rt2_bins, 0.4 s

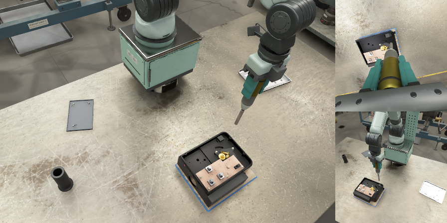R 441 -1 334, 0 0 -100, 11 99 0, 33. Camera 662 -489 829, -46 40 -80, 57 82 8

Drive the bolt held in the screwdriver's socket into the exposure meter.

0 127 128 89 128 128 128 191
